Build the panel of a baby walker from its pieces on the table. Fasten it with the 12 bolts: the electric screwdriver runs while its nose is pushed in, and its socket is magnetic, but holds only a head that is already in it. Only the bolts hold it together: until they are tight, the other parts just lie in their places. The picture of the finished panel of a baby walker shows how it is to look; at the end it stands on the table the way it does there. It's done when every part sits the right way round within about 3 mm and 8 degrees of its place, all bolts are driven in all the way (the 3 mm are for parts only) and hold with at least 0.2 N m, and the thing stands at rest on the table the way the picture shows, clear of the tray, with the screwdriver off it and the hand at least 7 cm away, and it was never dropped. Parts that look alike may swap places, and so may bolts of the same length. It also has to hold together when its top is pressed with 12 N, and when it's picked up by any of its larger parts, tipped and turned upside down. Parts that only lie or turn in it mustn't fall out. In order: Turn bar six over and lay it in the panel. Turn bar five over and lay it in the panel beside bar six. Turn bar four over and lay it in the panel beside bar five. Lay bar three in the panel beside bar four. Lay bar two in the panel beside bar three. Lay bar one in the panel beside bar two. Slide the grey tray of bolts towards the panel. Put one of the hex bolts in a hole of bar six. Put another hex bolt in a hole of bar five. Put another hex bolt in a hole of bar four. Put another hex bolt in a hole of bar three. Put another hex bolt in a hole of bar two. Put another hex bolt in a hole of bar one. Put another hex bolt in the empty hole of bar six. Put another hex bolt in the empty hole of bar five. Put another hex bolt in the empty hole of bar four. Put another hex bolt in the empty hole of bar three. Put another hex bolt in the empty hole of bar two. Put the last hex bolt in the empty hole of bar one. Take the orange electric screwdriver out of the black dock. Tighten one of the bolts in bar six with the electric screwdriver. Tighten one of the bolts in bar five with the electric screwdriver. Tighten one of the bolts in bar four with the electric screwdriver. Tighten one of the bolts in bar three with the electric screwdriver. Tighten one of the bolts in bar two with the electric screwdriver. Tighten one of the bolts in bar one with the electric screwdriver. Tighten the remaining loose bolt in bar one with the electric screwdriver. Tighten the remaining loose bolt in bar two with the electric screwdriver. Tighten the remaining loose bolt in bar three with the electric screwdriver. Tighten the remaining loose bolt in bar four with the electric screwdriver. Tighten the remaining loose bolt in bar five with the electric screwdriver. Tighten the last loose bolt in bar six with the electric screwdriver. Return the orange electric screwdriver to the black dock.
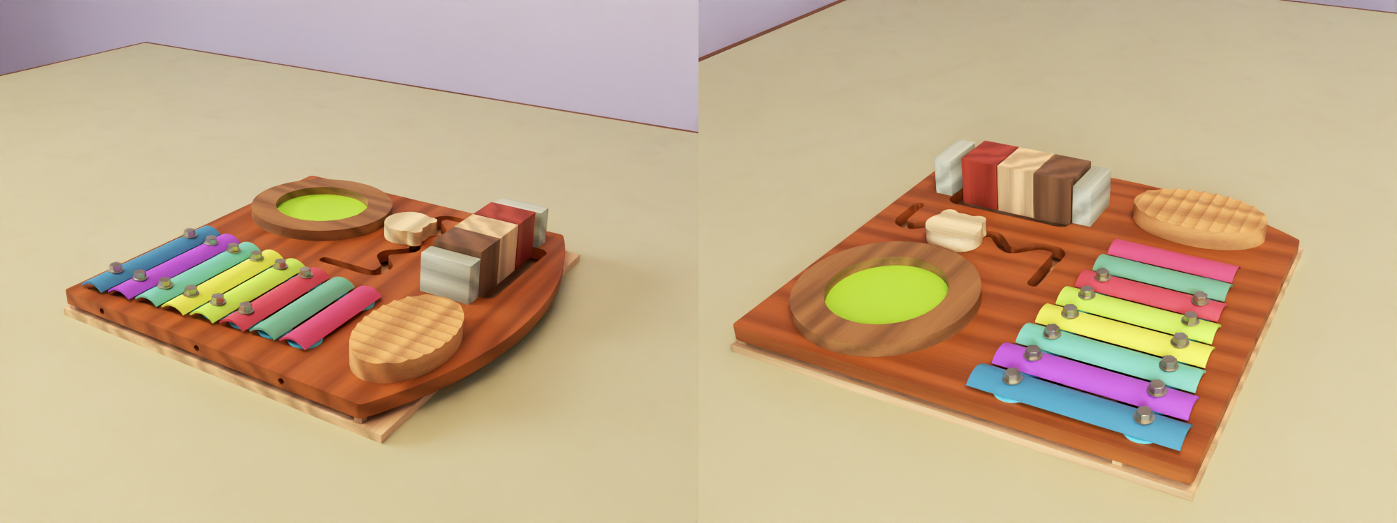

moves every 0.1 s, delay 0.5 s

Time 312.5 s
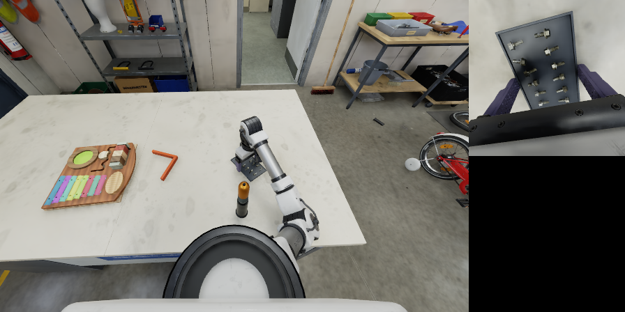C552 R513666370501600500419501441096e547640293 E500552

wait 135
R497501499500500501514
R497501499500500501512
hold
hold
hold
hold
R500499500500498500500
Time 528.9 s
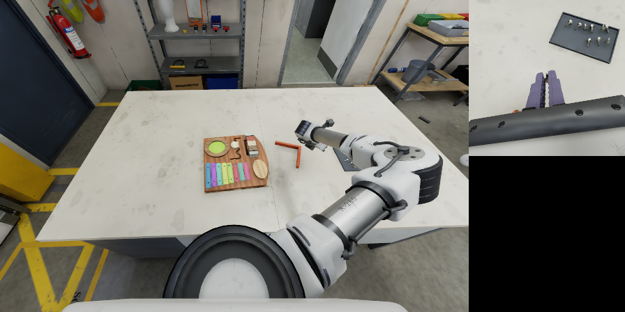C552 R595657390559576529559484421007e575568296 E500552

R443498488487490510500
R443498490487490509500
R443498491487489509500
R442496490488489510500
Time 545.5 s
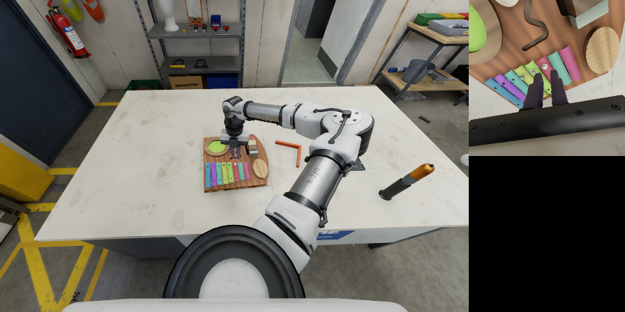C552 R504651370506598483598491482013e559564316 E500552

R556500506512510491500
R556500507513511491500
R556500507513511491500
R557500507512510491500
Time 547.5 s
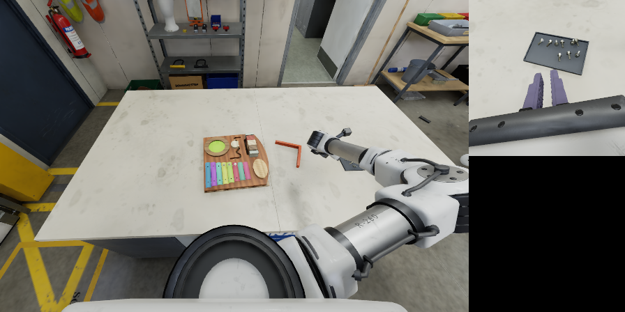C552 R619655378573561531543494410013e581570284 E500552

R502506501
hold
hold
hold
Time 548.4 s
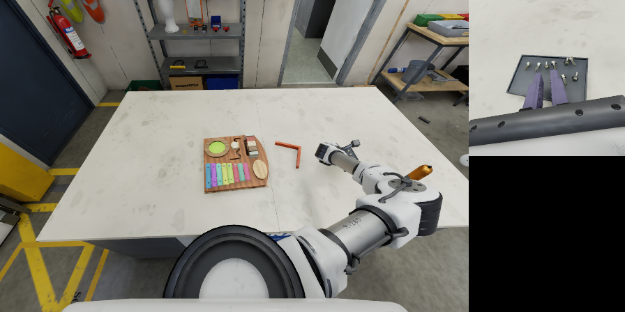C552 R633664380579553532537500407013e580583286 E500552

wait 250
R503501501
R509503504
R514506506
R517507507
R514508506
R510508504
R506506502
R503504501
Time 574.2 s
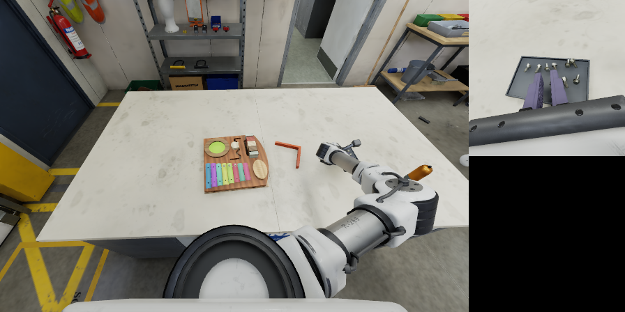C552 R637665381579553531537500407013e579585288 E500552

hold
hold
R501500500500500500497
hold
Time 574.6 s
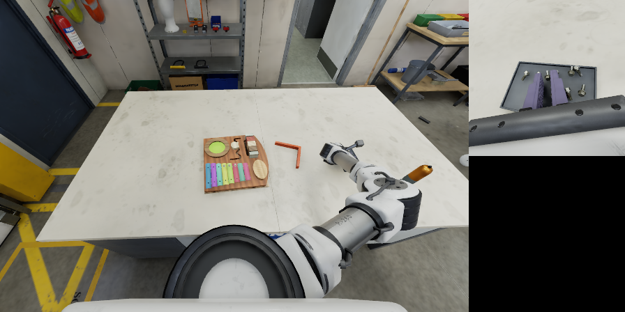C552 R641668383579553531537500407013e578588290 E500552

hold
R501500501500500500507
R502501501
R502500501
R501500501
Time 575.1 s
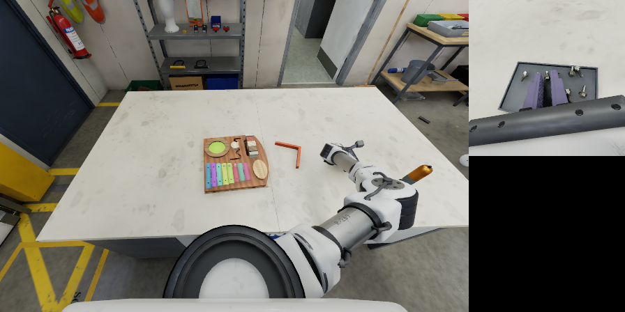C552 R642669383579553531537500407013e578589290 E500552

hold
hold
R500500500500500500497
hold
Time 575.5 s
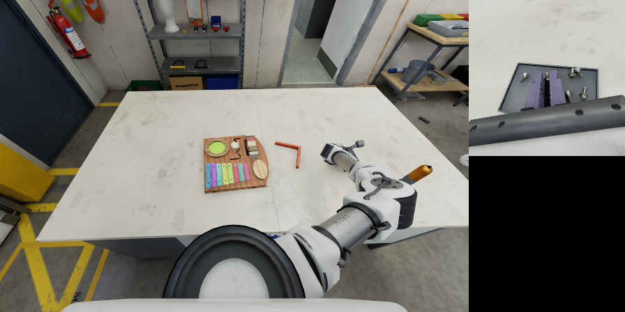C552 R642669383579553531537500407010e577589291 E500552

hold
hold
hold
hold
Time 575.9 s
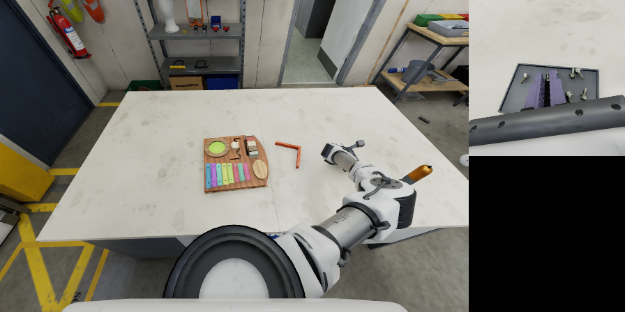C552 R642669384579553531537500407010e577589291 E500552

hold
hold
hold
hold
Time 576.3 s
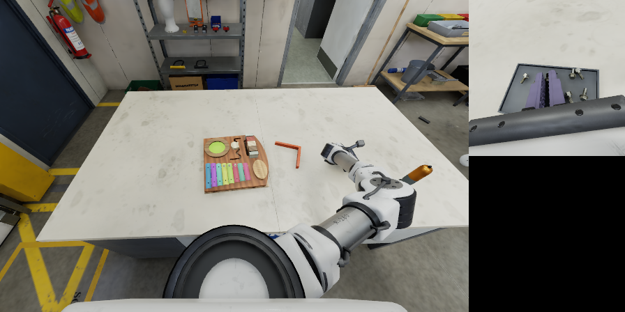C552 R642669384579553531537500407008e577589291 E500552

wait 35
R500494500
R499486500
R496478500499500500500
R491475499498499501500
R476481498495496504500e505472493
R457492497491493506500
R445498496489491508500
R442500494488490509500
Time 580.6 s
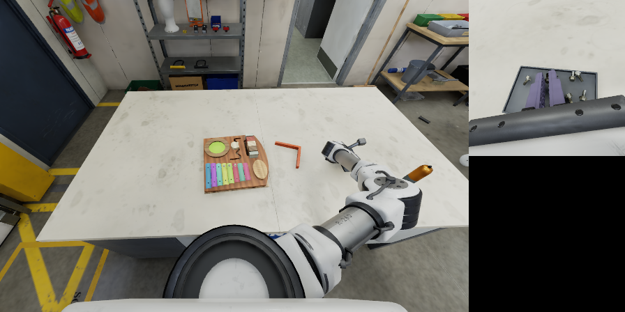C552 R642664384579553531537499407008e578586290 E500552

R443499495488490509500e499476500
R443500496488490508500
R443500496488490508500
R442499494488491509500
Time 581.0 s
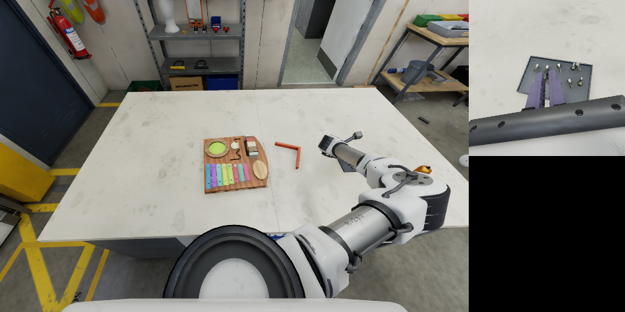C552 R626659383572562532546493411008e580576287 E500552

R442498495488491509500e493484508
R442499496488490508500
R441500496488490509500
R441499495488491509500
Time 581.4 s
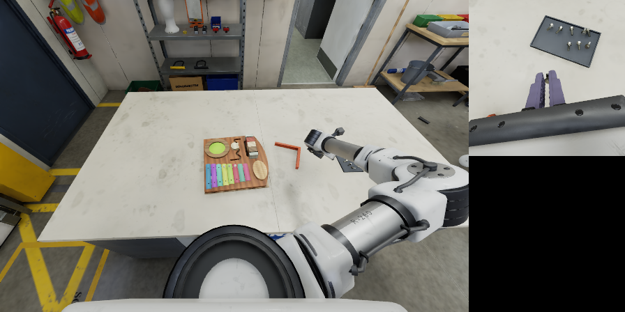C552 R600659380558576529561484422008e579567287 E500552

R441499495488491509500
R440499496488490508500
R441498496489490508500
R443497495489490509500
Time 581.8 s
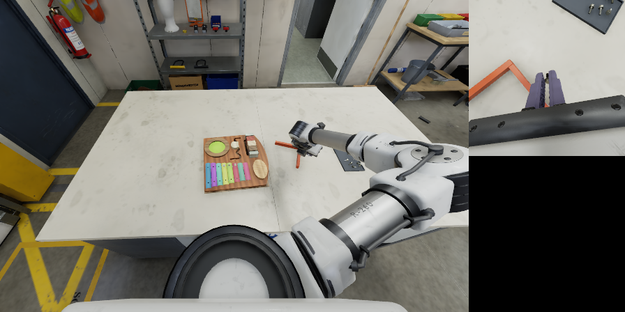C552 R578657378546586523571480433008e577560291 E500552

R445496494488491509500
R444496493488491509500
R443497493488491508500
R443498492488490508500
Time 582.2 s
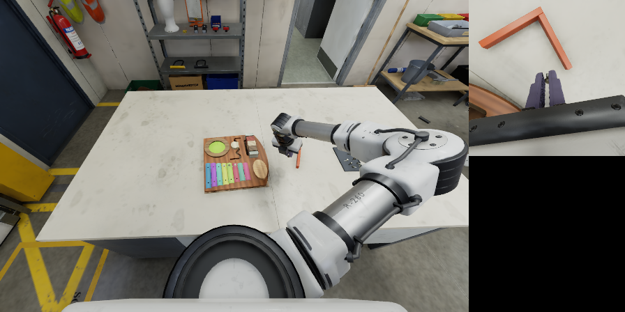C552 R554656376533593514582479447008e573559297 E500552

R443498493489490508500
R443497494489491509500
R442496495488491509500
R441496495488490508500
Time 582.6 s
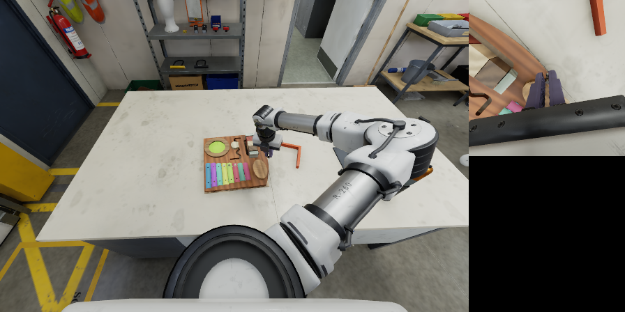C552 R530655373520598501591482462008e567560306 E500552

R442496494489490508500
R444496493489491508500
R455502493491493507500
R466511495493494505500
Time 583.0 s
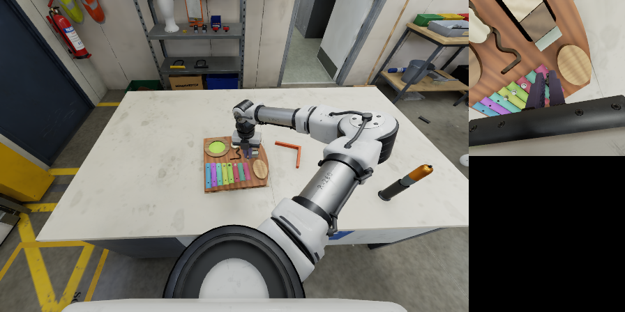C552 R506653371509599487597489477008e559565316 E500552

R481517497496497503500
R492517498
R499511500
R501504500
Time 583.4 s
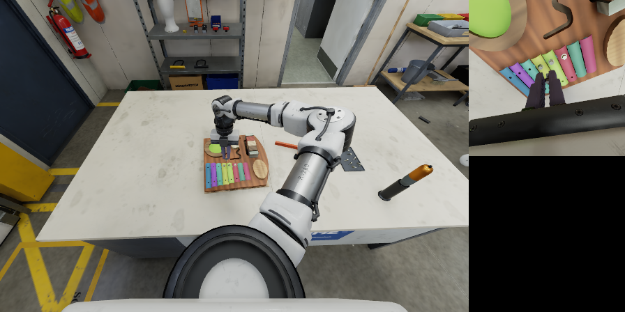C552 R484652368501596472600497491008e548570326 E500552

hold
hold
R500500500
hold
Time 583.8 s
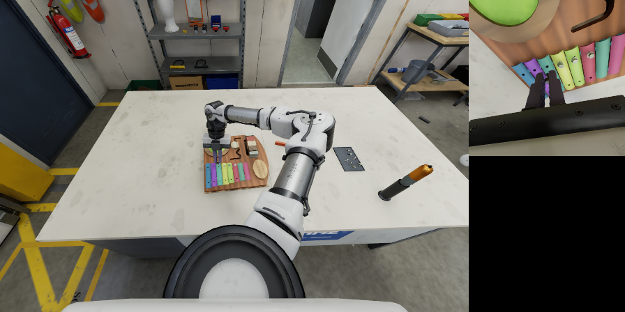C552 R479659367499595469600499494008e544575329 E500552

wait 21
R501502502
R501504503
R501506503
R500506501
R500505500
hold
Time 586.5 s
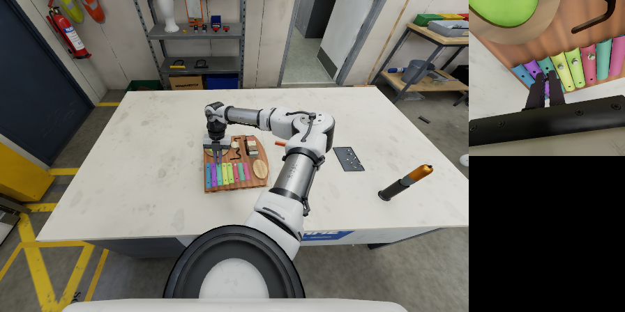C552 R479659368499595469600499494008e544575329 E500552

R500502500
hold
R500502500
R499503500
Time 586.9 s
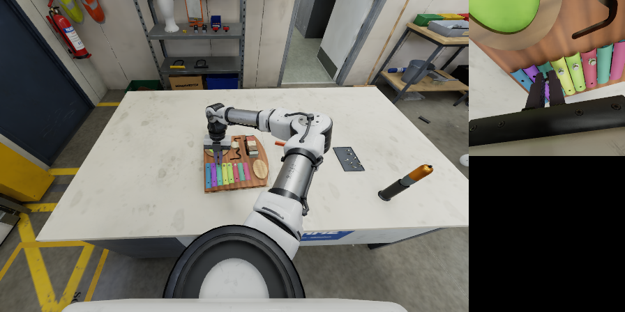C552 R479661368499595469600499494008e544577329 E500552

R500500500
hold
hold
hold
hold
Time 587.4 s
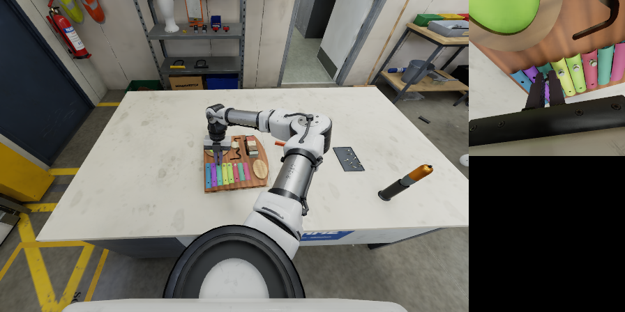C552 R479662368499595469600499494008e544577329 E500552

hold
hold
hold
hold
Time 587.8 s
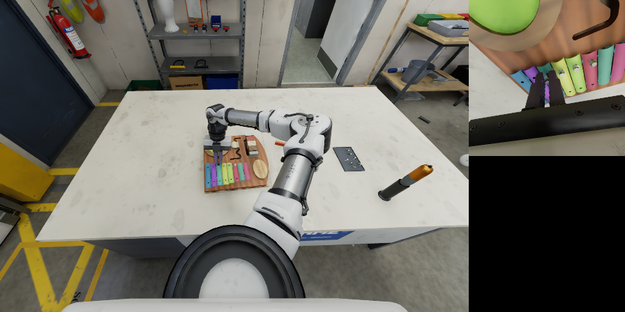C552 R479662368499595469600499494008e544577329 E500552

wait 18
R500499500
R500498499
R500499500
hold
R500502500
hold
R500502499
hold
R500502500
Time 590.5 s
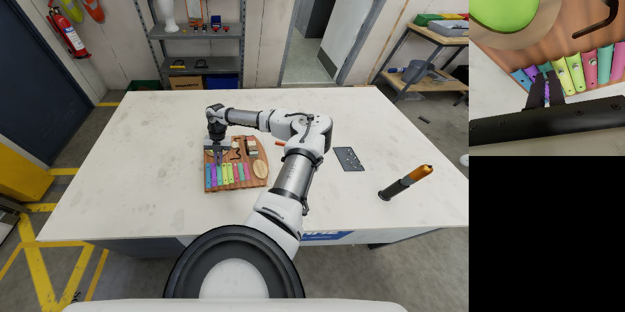C552 R479661368499595469600499494008e544577329 E500552

R500502500
R500502500
hold
R499502500
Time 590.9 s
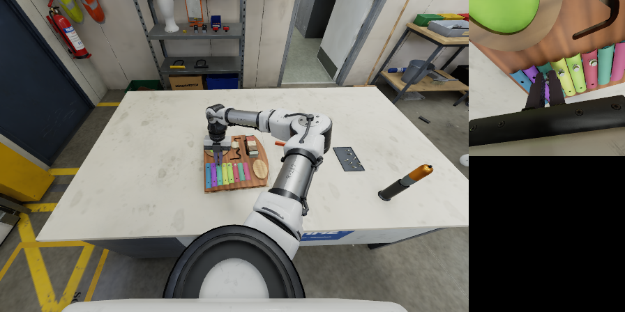C552 R479662368499595469600499494008e544577329 E500552

R499502500
R499502500
R500501500
R500502500
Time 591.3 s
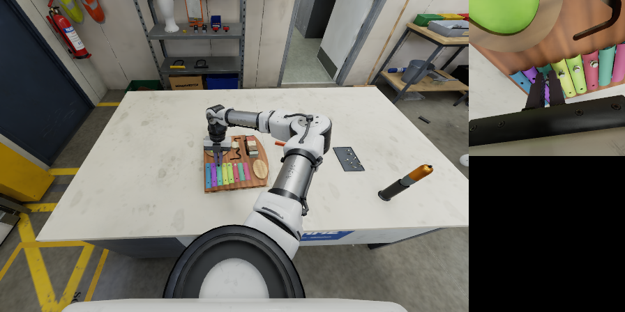C552 R479663368499595469600499494008e544577329 E500552

hold
R500501501
hold
hold
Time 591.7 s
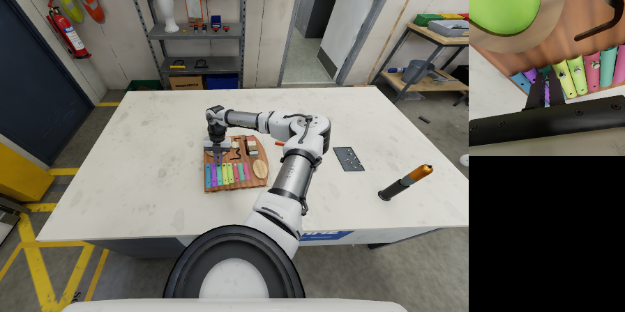C552 R479663368499595469600499494008e543578329 E500552

hold
hold
hold
hold
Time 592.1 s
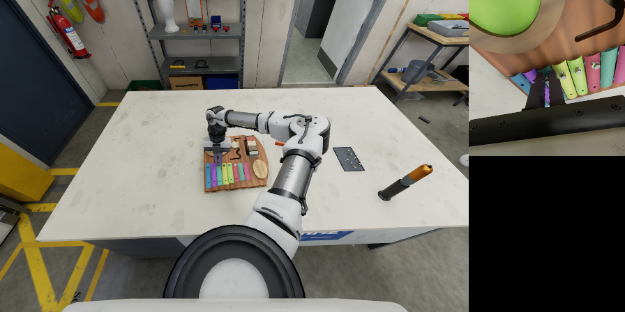C552 R479664368499595469600499494008e543578329 E500552

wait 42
R500500500
hold
R500499500500500500505
hold
hold
hold
hold
hold
R500497500
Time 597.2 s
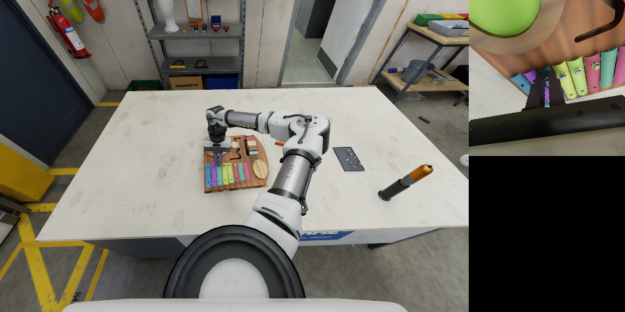C552 R479663368499595469600499494008e543578329 E500552

R500491500
R502484500
R506479500501501499500
R515479501503504497500
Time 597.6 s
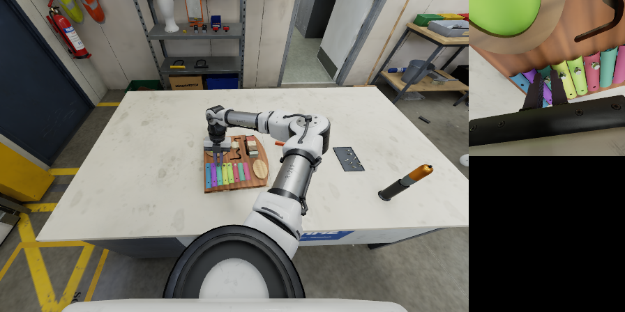C552 R479663368499595469600499494013e543578329 E500552

R529486501505508493500
R540493502507511491500
R547495502509513490500
R549495502509513489500
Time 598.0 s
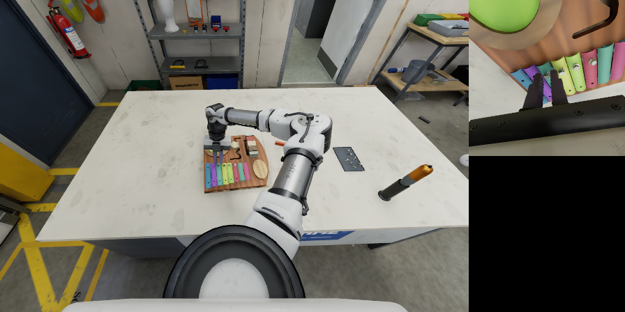C552 R479659368499595469600499494013e545574328 E500552

R549496502509513489500
R549497502508512490500
R550497502508512490500
R549497503509513489500
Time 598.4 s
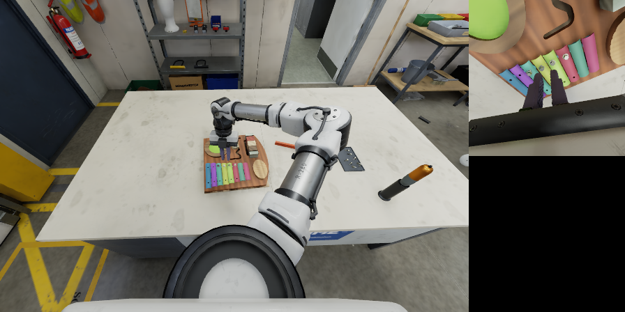C552 R495653369507598479597489479013e553566322 E500552

R547499504509513489500
R546500504509513489500
R547499503509512489500
R548498501509512489500
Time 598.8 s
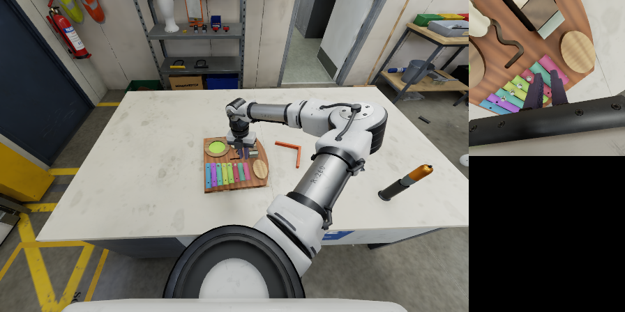C552 R513652370517598487590479462013e560558314 E500552

R547498499509513490500
R547500499509513490500e512504486
R547500502509512489500e515513486
R547500503508513489500
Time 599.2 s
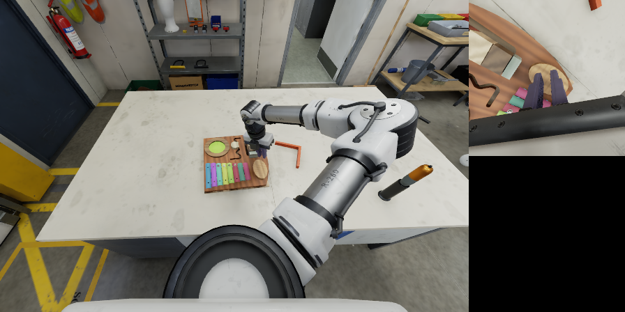C552 R533651371531595496577473443013e563553308 E500552

R547501503509513489500
R546502501509513489500
R546503499509512489500
R546503498509512489500
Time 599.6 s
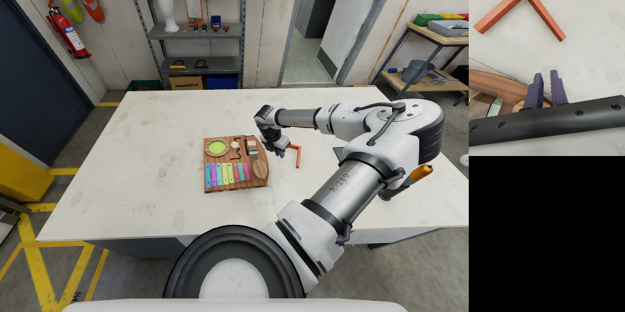C552 R553651371544590501561471426013e568554302 E500552

R546503498509513489500
R546503499509513490500
R548504500509512490500
R549505501509512489500
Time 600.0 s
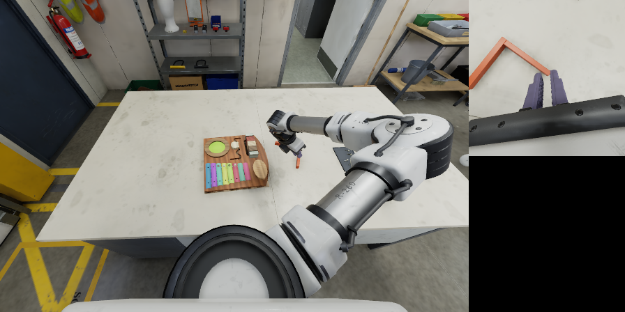C552 R573652372558581502541473413013e570556300 E500552

R548506502509513489500e503524501
R547506502509513489500e505531499
R548507499508512489500
R545508498508511490500
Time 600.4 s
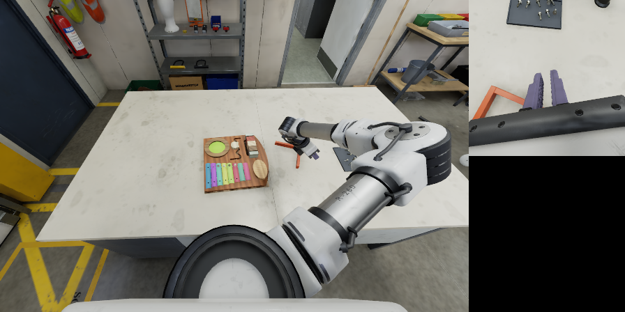C552 R592653371570572500520480404013e572560299 E500552

R537514498506508493500
R527517499504505495500
R517516499
R508511499
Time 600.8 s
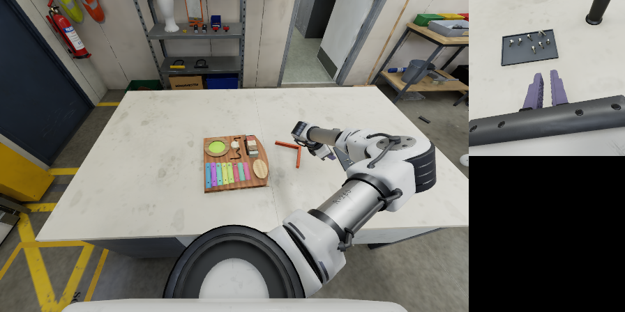C552 R612656371580560494500491400013e573572299 E500552

R503505499500500500500
hold
hold
hold
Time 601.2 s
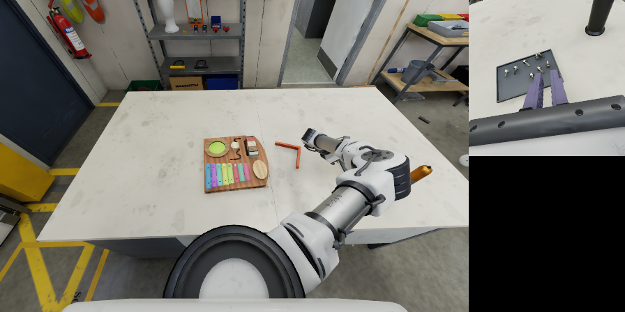C552 R627662370584553490488499401013e572581302 E500552

hold
hold
hold
hold
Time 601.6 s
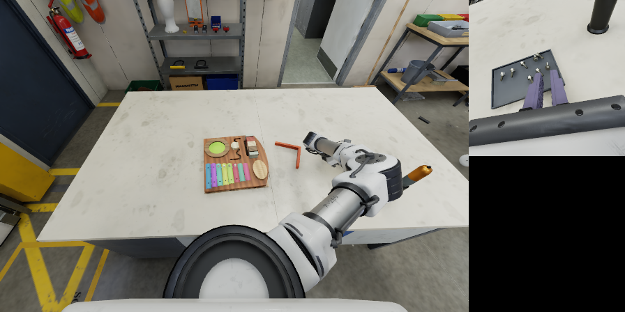C552 R628664370584553490488499401013e572582302 E500552

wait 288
R505503500
R511506499
R516509498
R518510499501501500500
R515509499e501516497
R509509499
R505506498
R503502499500499500497
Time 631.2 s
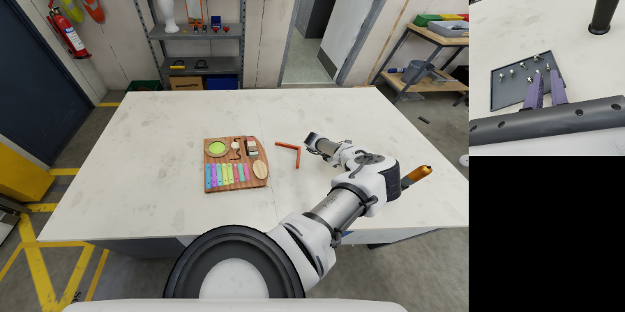C552 R631665370584553489488499401013e572584302 E500552

hold
hold
R501503499500500500507
R503503499
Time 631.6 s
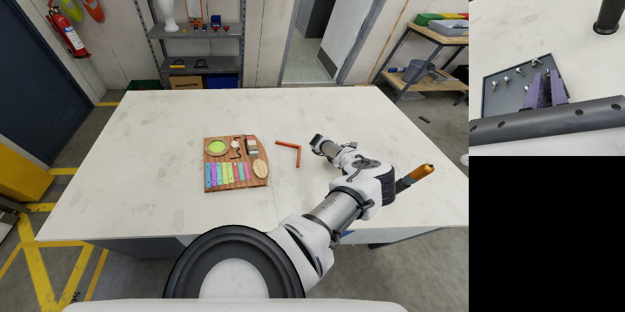C552 R637667369584553489487500401013e572587301 E500552

R504503499
R504503499
hold
hold
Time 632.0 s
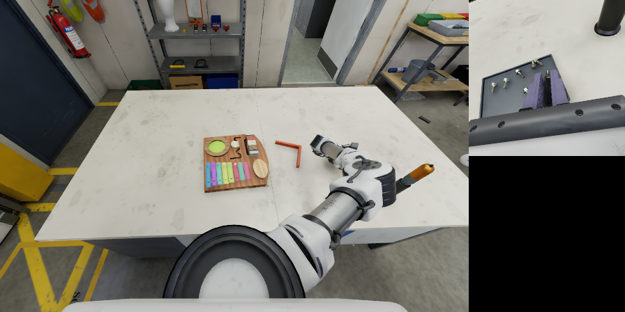C552 R637667369585552490488500401010e572587301 E500552

R500503499499500501497
R500503499499500501504
hold
hold
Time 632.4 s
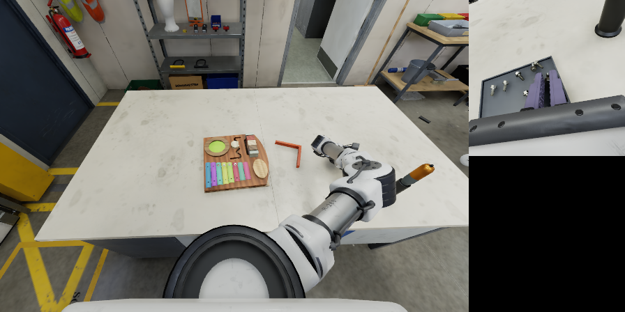C552 R639667369585552490488500401011e572587301 E500552

hold
hold
hold
hold
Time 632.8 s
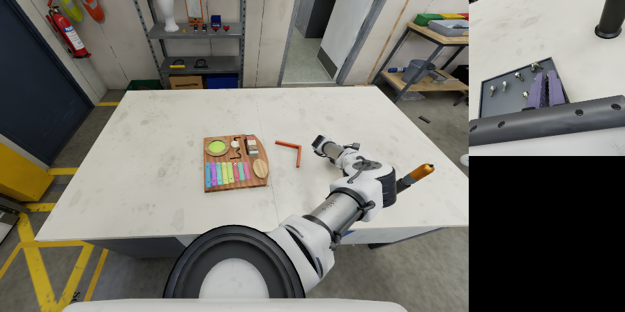C552 R639667369585552490488500401008e572587301 E500552

hold
hold
hold
hold
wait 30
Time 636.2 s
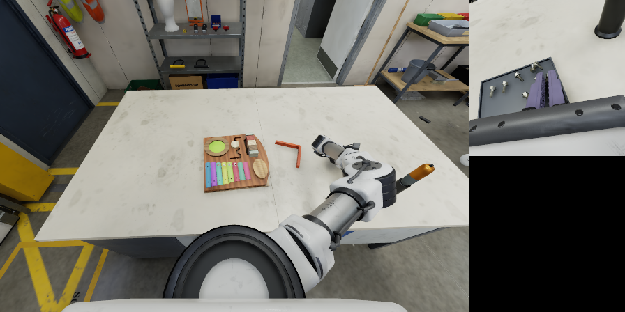C552 R639667369585552490488500401008e572587301 E500552

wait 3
R499499500
R499493500
R498483501
R496475501500499501500
R483477501497496504500
R466486501494492507500
R452494502492489509500
R448497501491488510500
R447498501491487511500
